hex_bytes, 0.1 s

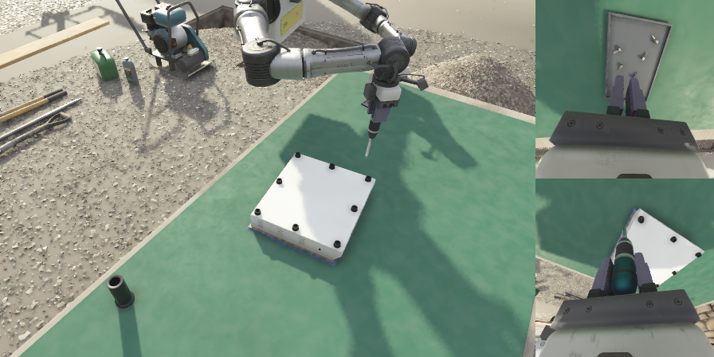R 306 602 868, 0 100 1, 18 1 -98, 31. L 498 814 1351, -16 97 -18, -66 2 75, 8. Base. Camera 878, 0 70 71, 100 1 0

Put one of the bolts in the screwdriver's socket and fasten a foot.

78590281780A8028A2FFF7F87EB8187ED75F866E71800800800
